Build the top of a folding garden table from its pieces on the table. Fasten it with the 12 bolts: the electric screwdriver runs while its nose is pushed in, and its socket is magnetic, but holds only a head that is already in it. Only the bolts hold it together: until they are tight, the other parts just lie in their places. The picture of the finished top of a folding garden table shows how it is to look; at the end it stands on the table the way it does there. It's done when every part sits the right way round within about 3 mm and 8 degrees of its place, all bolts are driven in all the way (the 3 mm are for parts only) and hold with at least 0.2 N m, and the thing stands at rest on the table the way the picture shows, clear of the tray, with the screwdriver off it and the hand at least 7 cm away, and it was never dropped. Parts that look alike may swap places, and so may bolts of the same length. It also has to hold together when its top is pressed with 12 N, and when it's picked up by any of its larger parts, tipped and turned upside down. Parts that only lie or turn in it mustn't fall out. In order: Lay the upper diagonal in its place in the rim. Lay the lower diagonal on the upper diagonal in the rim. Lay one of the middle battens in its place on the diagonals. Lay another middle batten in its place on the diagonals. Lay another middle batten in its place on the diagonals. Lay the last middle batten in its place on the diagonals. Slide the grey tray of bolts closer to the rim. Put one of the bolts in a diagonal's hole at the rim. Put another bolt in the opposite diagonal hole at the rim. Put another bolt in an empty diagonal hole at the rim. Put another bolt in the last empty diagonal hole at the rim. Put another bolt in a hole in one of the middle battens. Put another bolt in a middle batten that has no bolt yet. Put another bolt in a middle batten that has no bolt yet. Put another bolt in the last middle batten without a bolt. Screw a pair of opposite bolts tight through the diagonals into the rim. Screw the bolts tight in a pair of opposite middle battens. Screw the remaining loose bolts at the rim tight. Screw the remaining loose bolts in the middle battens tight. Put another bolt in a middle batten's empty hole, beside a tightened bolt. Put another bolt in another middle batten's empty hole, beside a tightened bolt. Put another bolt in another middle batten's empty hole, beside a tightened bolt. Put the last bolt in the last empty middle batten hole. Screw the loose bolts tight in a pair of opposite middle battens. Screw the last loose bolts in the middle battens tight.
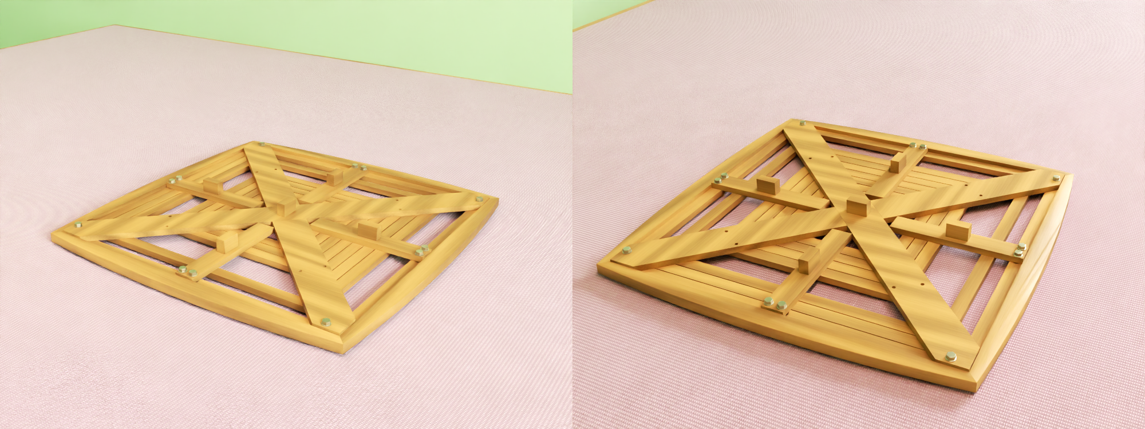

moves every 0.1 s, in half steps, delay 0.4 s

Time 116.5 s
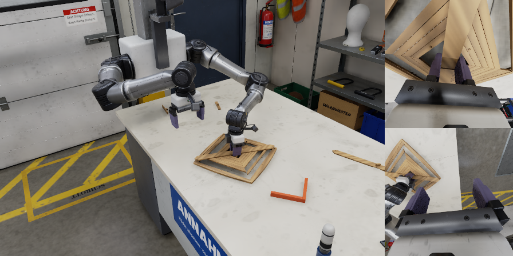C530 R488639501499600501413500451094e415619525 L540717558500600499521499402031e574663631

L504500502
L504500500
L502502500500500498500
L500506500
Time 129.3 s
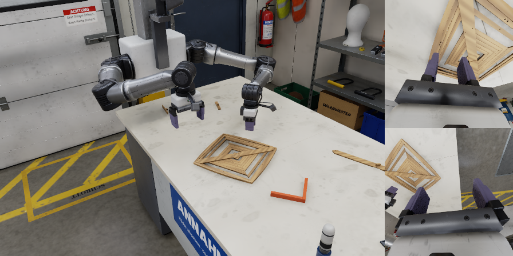C530 R488639501499600501413500451094e415619525 L562694580501600498464499407042e589647656

L512492514502510500500
hold
L502500500
hold
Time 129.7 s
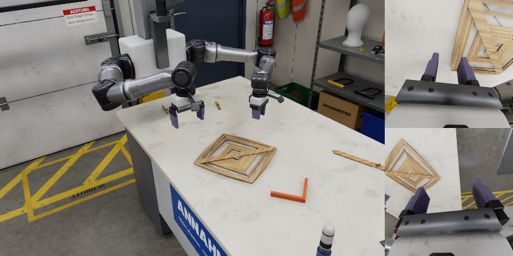C530 R489639502499600501413500451094e415619525 L573687591500600498439499421042e592641671

hold
hold
hold
hold
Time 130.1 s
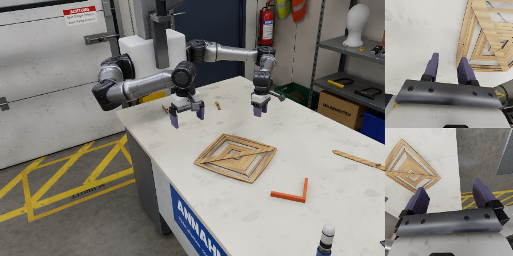C530 R488639501499600501413500451094e415619525 L574686593500600499435499424042e592640672

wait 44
B500503495
B500507485
B500512474
B500518464
B499523454
B498527446
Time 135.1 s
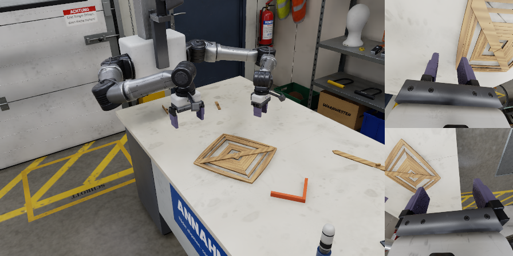C530 R488639501499600501413500451094e415619525 L574686593500600499435499424042e593640672

B497531439
B494535432
B492537427
L500500504 B490538425
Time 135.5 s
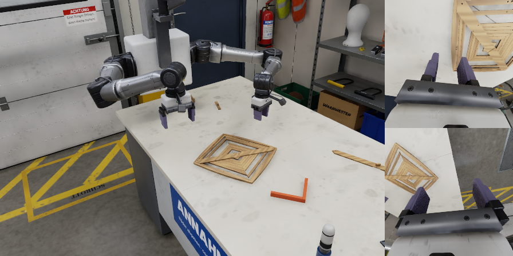C530 R478639501499600501408500461094e408619533 L573686583500600499427499431042e600640660

B488539423
B485539422
B482537423
B482534426
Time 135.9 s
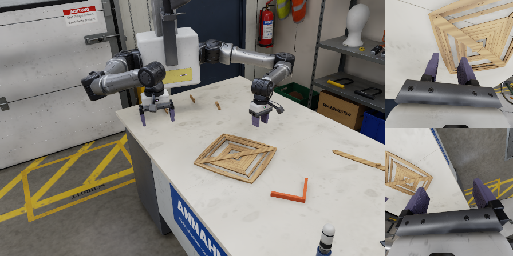C530 R459639506500600501402500480094e396619552 L569686567500600499415499447042e610640637

L498500502498500500500 B482531429
B481527434
L500500498 B481523442
B483519449
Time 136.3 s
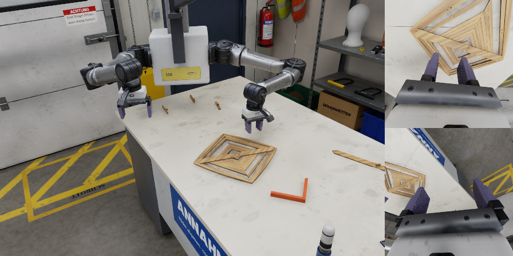C530 R437639521500600501400500504094e387619580 L558686554499600499405499469042e615640612

B486515457
B489512467
B492508478
L500500500 B496503489
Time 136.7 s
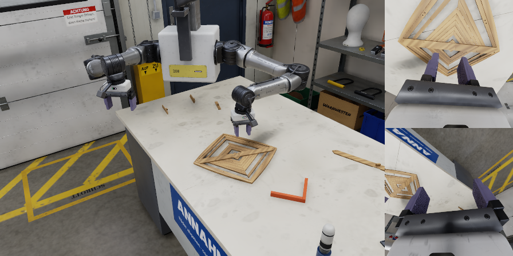C530 R420639540500600501403500524094e382619608 L545686548499600499401499489042e613640593

hold
hold
hold
hold
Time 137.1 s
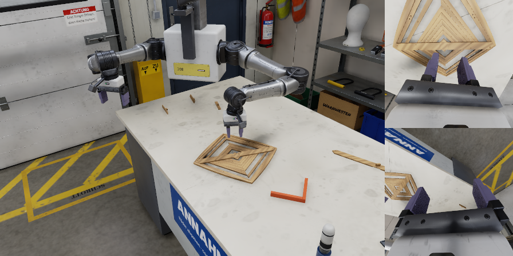C530 R412639552500600501406500534094e382619623 L537686546499600499400499500042e609640584

hold
hold
hold
hold
